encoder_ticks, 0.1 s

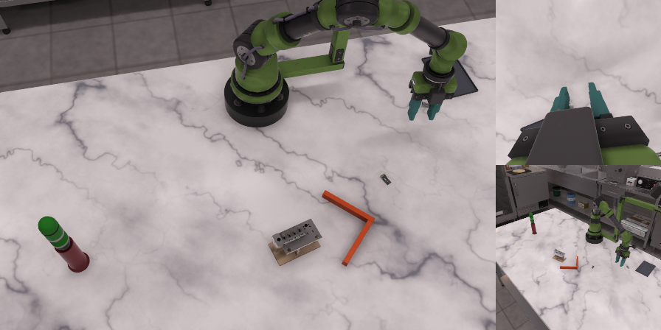R joints -40 39 42 105 -58 62 97, 153 394 46, 12 -3 -99, -18 -98 1, 39. Camera 816 -187 1096, -49 10 -86, 20 98 0
1587,2487,2523,3238,1387,2748,3149,39

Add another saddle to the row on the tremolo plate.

1481,2528,2473,3165,1319,2820,3273,39
